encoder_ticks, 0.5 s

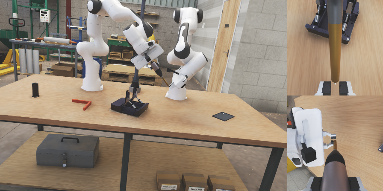R joints 27 3 22 126 57 29 4, 448 118 316, 2 66 -75, -1 -75 -66, 37. L joints -14 -7 18 152 60 51 47, 450 243 189, -1 -64 -77, -100 2 0, 11. Camera 1781 46 527, -95 2 -30, -1 99 10
2358,2087,2297,3480,2694,2378,2094,37,1893,1967,2258,3783,2731,2624,2586,11

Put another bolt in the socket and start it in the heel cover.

2338,2031,2278,3491,2609,2443,2165,27,1856,1984,2217,3807,2656,2589,2456,11
